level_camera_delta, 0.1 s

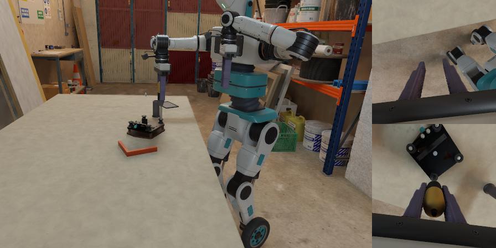R -110 315 1325, -1 100 0, -32 0 95, 34. L 172 213 1154, 0 100 0, -3 0 100, 40. Base. Camera 491, 1 32 95, 100 -4 0

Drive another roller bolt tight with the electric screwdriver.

R500494500500500500490 L500500500 B500500500
